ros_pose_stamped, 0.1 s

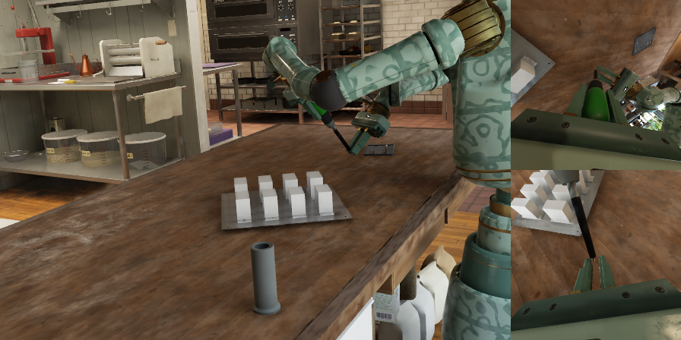R 454 -32 83, 35 61 -71, 87 -50 0, 14. L 510 62 215, -29 -51 -81, -17 -81 57, 34. Base. Camera -202 1546 476, 52 -82 -25, -85 -52 -7
right_pose: {position: {x: 0.4540, y: -0.0321, z: 0.0832}, orientation: {x: -0.801, y: -0.461, z: -0.331, w: 0.191}}
right_gripper: {position: 0.0136}
left_pose: {position: {x: 0.5098, y: 0.0621, z: 0.2149}, orientation: {x: 0.943, y: -0.125, z: -0.118, w: 0.285}}
left_gripper: {position: 0.0343}
base: {forward: 0.0000, left: 0.0000, turn_left: 0.000}

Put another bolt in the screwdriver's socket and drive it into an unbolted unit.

right_pose: {position: {x: 0.4536, y: -0.0326, z: 0.0837}, orientation: {x: -0.801, y: -0.461, z: -0.332, w: 0.191}}
left_pose: {position: {x: 0.5108, y: 0.0635, z: 0.2173}, orientation: {x: 0.943, y: -0.125, z: -0.119, w: 0.286}}
left_gripper: {position: 0.0009}
